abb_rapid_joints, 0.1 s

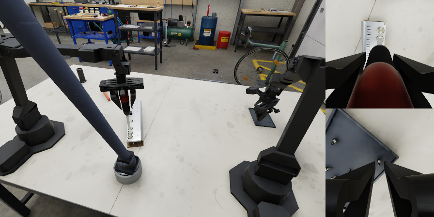R joints -9 13 113 2 54 -58, 428 -524 31, 2 2 -100, -74 67 0, 11. L joints 77 12 80 1 87 100, 151 56 194, -1 -1 -100, -39 92 -1, 34. Camera -310 -211 571, 77 20 -60, 26 -97 1
T_ROB_R: MoveAbsJ [-9.1,12.6,112.8,1.6,53.6,-57.8], vmax, fine, tool0;
T_ROB_R: g_MoveTo 11.3;
T_ROB_L: MoveAbsJ [77.3,12.2,79.9,0.6,87.3,100.2], vmax, fine, tool0;
T_ROB_L: g_MoveTo 34.5;

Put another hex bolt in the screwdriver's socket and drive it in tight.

T_ROB_R: MoveAbsJ [-9.1,13.1,112.9,1.6,52.8,-56.2], vmax, fine, tool0;
T_ROB_L: g_MoveTo 23.5;
